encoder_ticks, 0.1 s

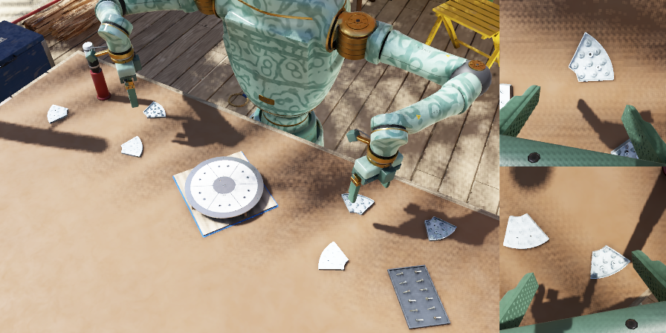R joints 78 68 -55 123 135 -131 139, 441 -319 132, 0 0 -100, -65 -76 0, 110. L joints 91 88 -78 117 123 -107 122, 415 438 102, 0 0 -100, -85 52 0, 96. Torso joints 204. Base. Camera 1171 527 976, -57 -34 -75, -51 86 0
2940,2818,1420,3445,3582,558,3634,110,3087,3052,1158,3383,3450,827,3431,96,204,0,0,2048

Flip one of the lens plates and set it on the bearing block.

2940,2818,1419,3447,3580,557,3635,110,3059,3108,1151,3323,3427,872,3387,96,204,0,0,2048
